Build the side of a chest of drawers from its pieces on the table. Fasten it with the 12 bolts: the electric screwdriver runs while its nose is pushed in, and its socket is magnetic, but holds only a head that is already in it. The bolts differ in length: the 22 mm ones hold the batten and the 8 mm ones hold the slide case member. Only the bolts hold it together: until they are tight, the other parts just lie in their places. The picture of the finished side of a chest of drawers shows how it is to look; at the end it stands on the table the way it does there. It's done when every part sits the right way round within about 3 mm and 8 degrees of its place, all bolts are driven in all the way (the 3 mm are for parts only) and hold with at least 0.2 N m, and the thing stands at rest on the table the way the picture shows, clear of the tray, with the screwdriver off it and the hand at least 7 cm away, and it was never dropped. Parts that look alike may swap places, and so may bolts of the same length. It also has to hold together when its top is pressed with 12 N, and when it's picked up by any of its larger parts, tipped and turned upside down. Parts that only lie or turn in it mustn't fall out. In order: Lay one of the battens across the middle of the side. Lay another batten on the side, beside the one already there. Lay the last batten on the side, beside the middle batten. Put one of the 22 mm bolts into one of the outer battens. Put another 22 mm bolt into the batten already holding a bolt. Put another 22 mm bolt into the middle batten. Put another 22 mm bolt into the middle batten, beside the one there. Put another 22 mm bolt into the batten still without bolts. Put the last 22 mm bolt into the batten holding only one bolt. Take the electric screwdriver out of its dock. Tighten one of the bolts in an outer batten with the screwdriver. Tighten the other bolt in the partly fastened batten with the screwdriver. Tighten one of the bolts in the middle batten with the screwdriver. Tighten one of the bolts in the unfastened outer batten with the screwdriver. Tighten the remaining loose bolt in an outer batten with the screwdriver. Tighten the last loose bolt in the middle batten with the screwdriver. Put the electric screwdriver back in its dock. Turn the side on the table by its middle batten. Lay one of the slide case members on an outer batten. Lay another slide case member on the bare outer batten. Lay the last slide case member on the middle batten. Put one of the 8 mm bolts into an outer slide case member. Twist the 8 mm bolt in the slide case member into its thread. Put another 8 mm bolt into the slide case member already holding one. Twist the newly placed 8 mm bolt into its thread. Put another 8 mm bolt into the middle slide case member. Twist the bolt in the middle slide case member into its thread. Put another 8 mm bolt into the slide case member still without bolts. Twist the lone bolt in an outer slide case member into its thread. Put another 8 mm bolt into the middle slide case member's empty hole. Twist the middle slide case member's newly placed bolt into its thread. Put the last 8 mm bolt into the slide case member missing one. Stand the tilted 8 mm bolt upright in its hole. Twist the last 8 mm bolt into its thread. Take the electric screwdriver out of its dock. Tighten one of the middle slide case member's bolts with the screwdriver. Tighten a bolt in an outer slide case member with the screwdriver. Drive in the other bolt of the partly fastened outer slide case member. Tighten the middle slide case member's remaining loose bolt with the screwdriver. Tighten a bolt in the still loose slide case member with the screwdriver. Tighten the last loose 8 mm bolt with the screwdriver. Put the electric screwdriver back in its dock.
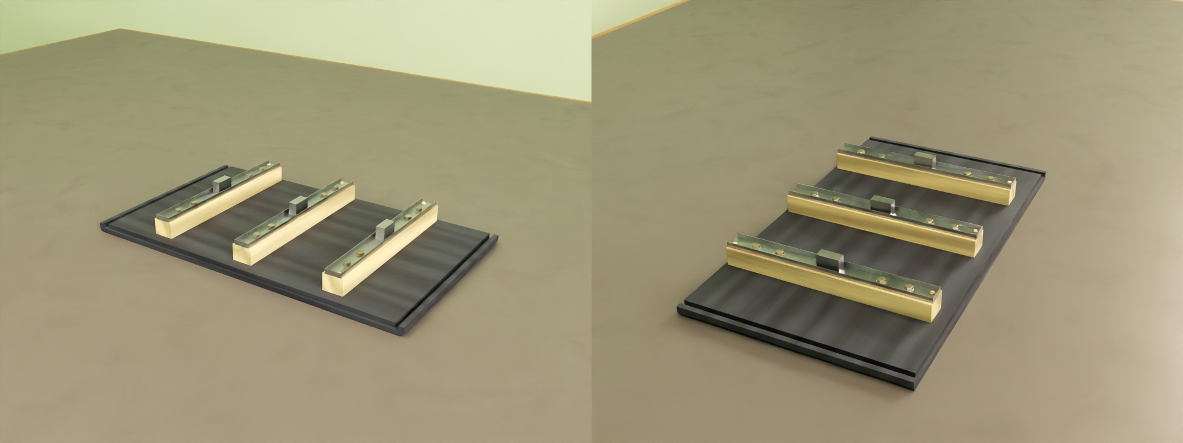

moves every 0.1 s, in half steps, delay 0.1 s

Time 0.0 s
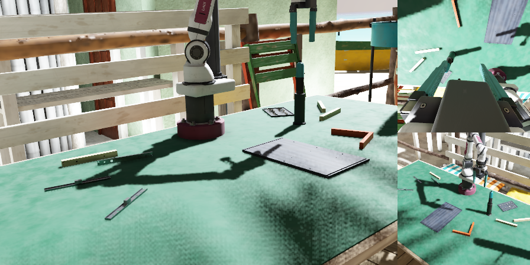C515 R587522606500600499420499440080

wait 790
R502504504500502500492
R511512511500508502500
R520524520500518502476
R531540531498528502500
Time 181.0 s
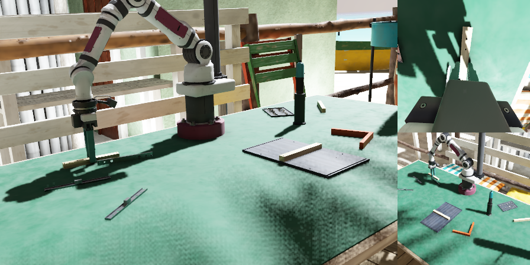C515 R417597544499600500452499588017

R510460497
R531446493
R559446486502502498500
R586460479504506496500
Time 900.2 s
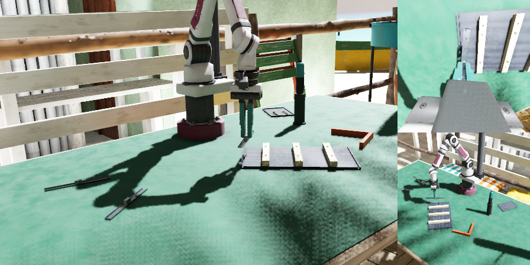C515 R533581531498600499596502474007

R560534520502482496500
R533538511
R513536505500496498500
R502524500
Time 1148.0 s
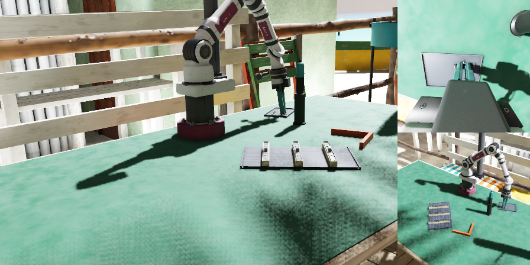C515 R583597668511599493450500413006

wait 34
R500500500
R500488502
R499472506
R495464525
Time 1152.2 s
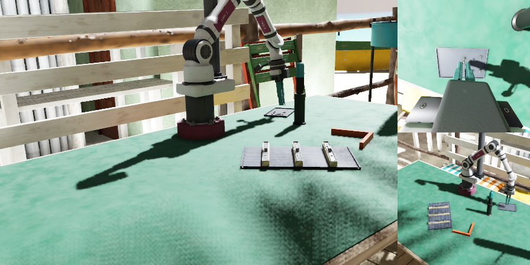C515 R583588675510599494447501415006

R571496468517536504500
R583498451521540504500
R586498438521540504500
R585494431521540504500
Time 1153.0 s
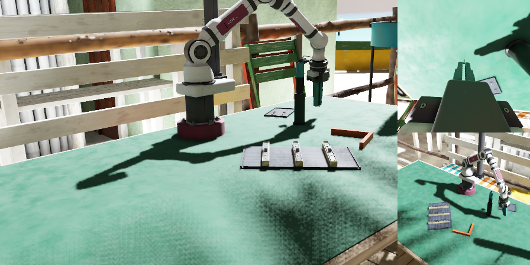C515 R615587652506598521410514459006

R559498409524538499500
R552496406524538497500
R546492405524538497500
R538494401524536495500
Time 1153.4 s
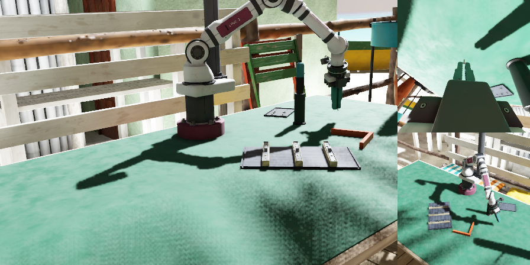C515 R627586632513592536402518489006

R529498398524536495500
R521498395524536495500
R515496396523538493500
R509496394523538491500
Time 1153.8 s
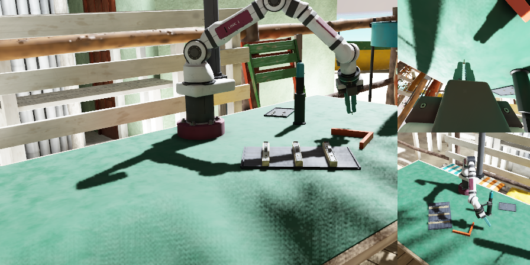C515 R633585611527584547404521519006

R502498391523538491500
R496498392521538492500
R492498392521538492500
R483498393521538492500
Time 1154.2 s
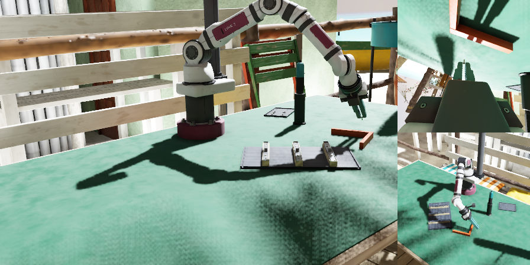C515 R633584591544574551413521545006

R474500392519538490500
R468498393517540490500
R463498395517540490500
R457498400517540490500
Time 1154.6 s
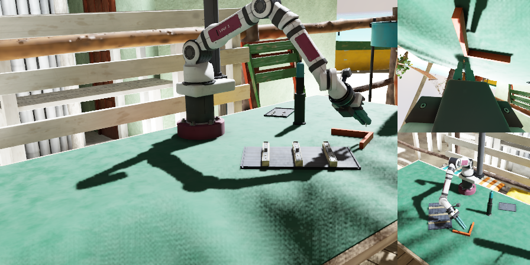C515 R628583564565561545434517573006

R453498402515540490500
R448498407513542491500
R442498410513542491500
R435498414511542491500
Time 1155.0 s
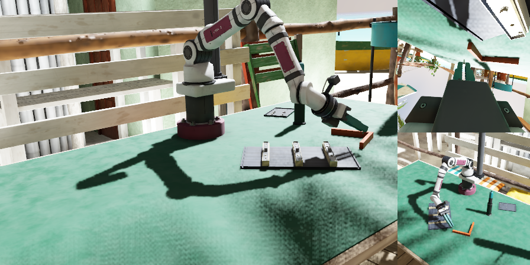C515 R619583546579552531457512589006

R429498419509540493500
R425500422509540493500
R424502426507540493500
R424502428507540493500
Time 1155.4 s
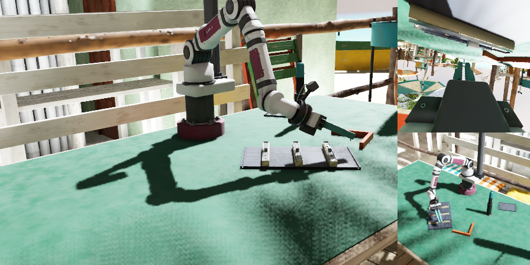C515 R604582528589544509486507599006

R428500433505538493500
R444508450503530494500
R464518466503520494500
R482526484
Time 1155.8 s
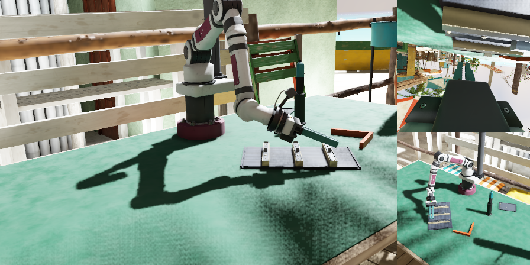C515 R588583513591539485515502599006

R493526495
R498518500
hold
hold
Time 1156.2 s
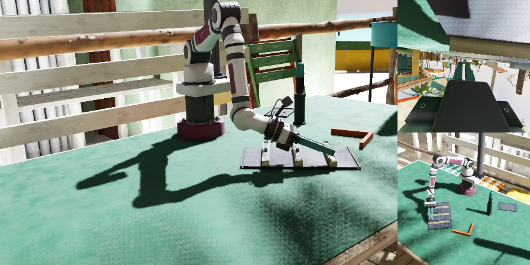C515 R586588512591538484517501599006

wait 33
R502502502
R502504502
R502506502
R502506502
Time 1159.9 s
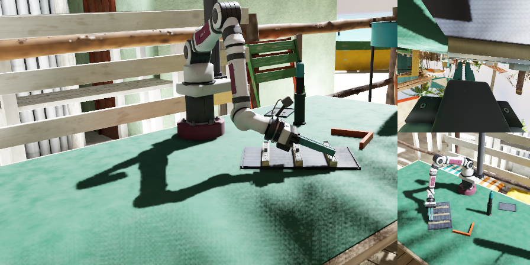C515 R586588512591538484517501599006

R500504500
R500502500
hold
hold
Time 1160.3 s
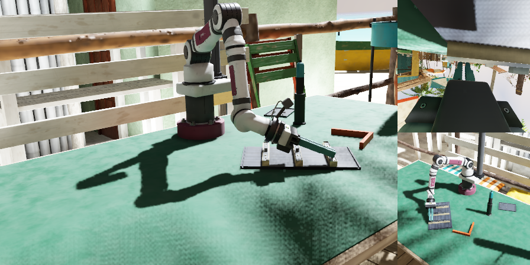C515 R587589512591538484517501599006

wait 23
R500502500
R500504500
R500506500
hold
hold
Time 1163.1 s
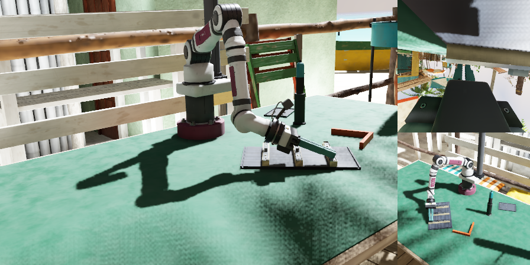C515 R587590512591538484517501599006

hold
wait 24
R500500500500500500514
R500500500500500500504
hold
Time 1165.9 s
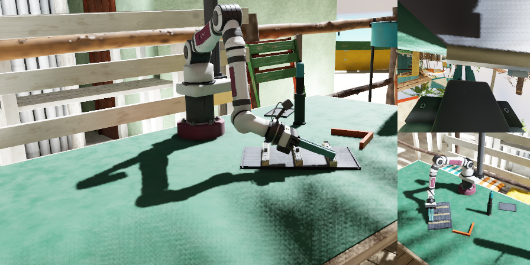C515 R587590512591538484517501598014

R500502500
hold
hold
hold
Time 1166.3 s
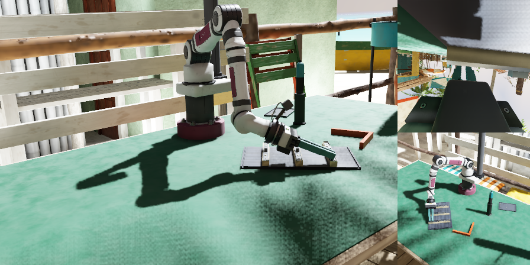C515 R587590512591538484517501599010

hold
hold
hold
hold
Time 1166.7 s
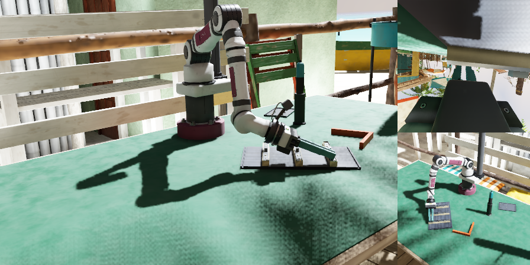C515 R587590512591538484517501599010

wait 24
R500498500
R500492500
R500488500494496503500
R500484500487490505500
R502486500469478507500
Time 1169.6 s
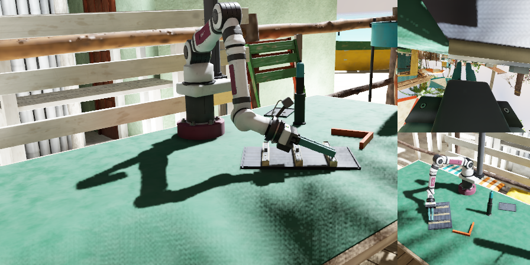C515 R587588512591539484515504599010

R500492500449462512500
R500496500435450513500
R500500500425442514500
R500502500421438513500
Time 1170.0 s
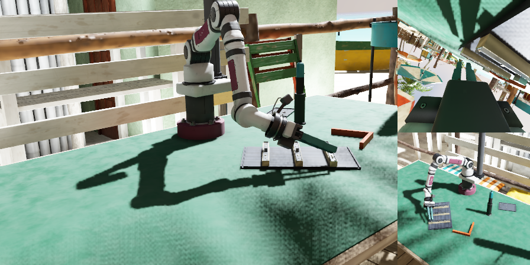C515 R587586512591542495485543589010

R500502500423438510500
R500500500422436508500
R500500500422434508500
R500500500424434508500
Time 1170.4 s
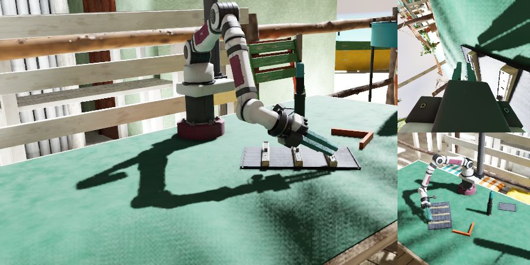C515 R586587512586550511449579535010

R500500500426434506500
R500498500428432506500
R500498500428428506500
R500500500430426505500
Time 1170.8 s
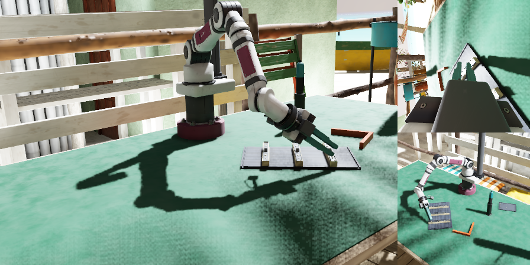C515 R586587512575563521447576462010

R500500500434426505500
R500500502436424507500
R500500500438420507500
R500502500442418506500
